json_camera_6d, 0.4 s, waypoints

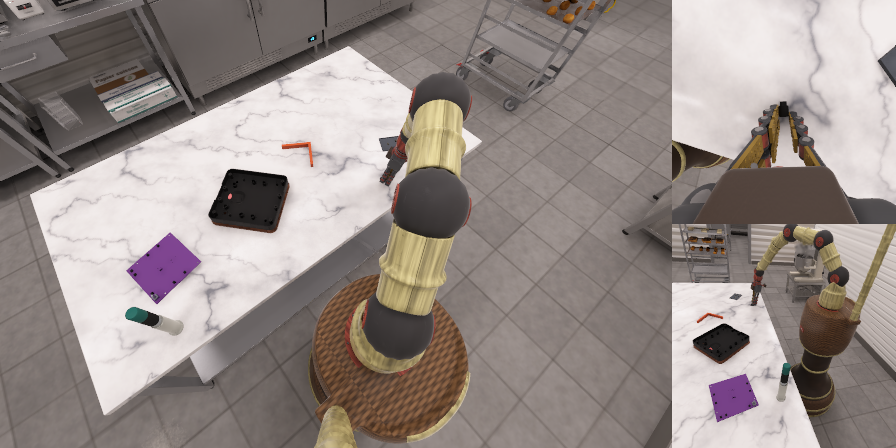R 213 -190 1201, -15 40 91, 49 -76 42, 16. Base. Camera 985, 0 -48 -88
{"arm": {"position": [0.213, -0.190, 1.201], "rotation": [-0.856, -0.511, 0.080, 0.494, -0.764, 0.416], "gripper": 0.016}, "base": [0.000, 0.000, 0.000]}

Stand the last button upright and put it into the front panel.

{"arm": {"position": [0.186, -0.202, 1.150], "rotation": [-0.890, -0.369, 0.267, 0.452, -0.788, 0.418], "gripper": 0.009}, "base": [0.000, 0.000, 0.000]}
